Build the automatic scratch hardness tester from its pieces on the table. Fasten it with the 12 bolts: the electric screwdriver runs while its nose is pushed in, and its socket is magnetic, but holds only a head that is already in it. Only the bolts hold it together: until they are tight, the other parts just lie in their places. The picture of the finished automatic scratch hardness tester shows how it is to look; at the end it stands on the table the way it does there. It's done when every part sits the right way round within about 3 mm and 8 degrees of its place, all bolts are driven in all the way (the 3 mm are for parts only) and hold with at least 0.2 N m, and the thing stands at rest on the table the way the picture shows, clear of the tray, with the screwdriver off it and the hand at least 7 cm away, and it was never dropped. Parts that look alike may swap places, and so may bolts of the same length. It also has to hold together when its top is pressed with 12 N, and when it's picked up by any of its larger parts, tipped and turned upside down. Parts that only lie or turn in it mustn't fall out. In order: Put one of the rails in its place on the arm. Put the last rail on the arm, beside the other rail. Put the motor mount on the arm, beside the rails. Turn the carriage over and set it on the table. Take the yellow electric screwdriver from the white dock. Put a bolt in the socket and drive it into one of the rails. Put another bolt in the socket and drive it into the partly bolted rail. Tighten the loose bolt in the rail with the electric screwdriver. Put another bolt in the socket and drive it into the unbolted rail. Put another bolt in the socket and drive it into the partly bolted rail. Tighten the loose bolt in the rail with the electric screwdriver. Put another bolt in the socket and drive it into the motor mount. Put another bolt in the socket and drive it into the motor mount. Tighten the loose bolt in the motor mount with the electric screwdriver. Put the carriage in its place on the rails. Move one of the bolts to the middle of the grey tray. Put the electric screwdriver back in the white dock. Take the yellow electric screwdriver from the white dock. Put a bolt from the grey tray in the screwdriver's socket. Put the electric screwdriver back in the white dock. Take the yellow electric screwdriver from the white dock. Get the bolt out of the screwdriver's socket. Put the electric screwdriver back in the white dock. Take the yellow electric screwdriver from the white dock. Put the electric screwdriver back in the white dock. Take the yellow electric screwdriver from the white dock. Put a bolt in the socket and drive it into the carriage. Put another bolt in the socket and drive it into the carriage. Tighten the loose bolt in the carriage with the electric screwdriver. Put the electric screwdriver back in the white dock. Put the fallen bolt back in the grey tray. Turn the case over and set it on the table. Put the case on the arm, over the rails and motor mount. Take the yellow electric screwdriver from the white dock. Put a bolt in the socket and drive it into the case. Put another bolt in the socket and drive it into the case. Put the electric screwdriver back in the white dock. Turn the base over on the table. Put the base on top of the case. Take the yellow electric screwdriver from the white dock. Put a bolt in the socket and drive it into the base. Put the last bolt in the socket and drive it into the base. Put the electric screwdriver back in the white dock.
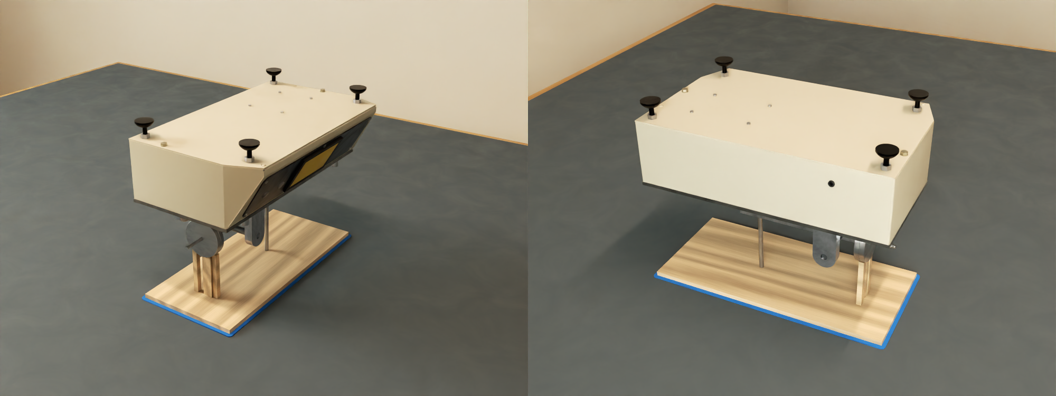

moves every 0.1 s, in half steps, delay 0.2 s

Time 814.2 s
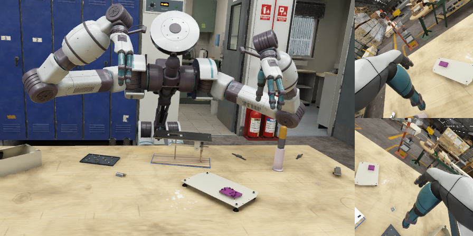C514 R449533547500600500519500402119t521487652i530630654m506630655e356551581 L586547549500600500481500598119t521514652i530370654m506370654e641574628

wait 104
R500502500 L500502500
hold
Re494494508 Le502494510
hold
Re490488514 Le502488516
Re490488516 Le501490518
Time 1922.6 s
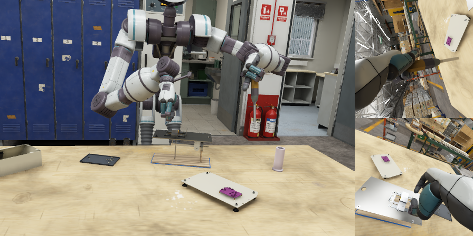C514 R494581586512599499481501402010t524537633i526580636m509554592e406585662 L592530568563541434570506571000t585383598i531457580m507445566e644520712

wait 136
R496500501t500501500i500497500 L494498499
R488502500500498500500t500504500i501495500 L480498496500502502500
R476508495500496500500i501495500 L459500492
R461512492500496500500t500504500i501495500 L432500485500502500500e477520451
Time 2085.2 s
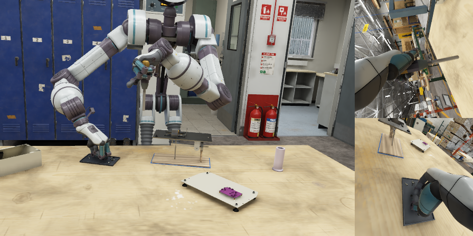C514 R420627574507599510582500443000t524549633i528565635m509555583e347561682 L474531538544541420585511552000t583381598i531450599m507453581e551563655

L482494499500498502500
Lm500497494
hold
hold
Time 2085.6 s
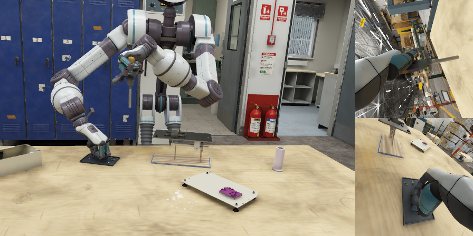C514 R420627574507599510582500443000t524549633i528565635m509555583e347561682 L464528537548540422582511557000t583381598i531450598m507454581e541559651

Li501500493
L500500500
Lm500497494
Li500500493
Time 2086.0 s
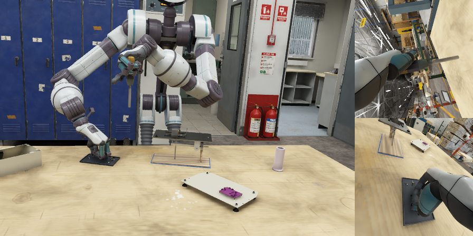C514 R420627574507599510582500443000t524549633i528565635m509555583e347561682 L464528537548540422582512556000t583381598i531450598m507454580e541560651

hold
Lm500497494
Li500500492
Lm500497494
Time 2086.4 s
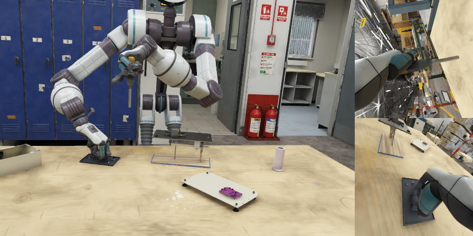C514 R420627574507599510582500443000t524549633i528565635m509555583e347561682 L464528537548540422582512556000t583381598i531451598m507454580e541560651

hold
Lm500497494
hold
Lm500497494
